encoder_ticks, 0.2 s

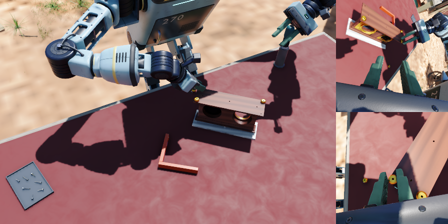R joints 111 58 -83 120 -71 53 -36, 446 -113 907, 0 71 -71, 100 0 0, 17. L joints 117 69 -75 115 133 -55 1, 471 177 1031, 10 -85 -51, -62 -45 64, 32. Torso joints 349. Base. Camera 1165 -598 1727, -60 30 -74, 44 90 0
3311,2702,1107,3413,1241,2648,1642,17,3383,2830,1191,3355,3563,1422,2062,32,349,0,0,2048

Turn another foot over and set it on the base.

3309,2702,1106,3412,1240,2648,1641,0,3383,2830,1191,3354,3564,1422,2060,32,349,0,0,2048
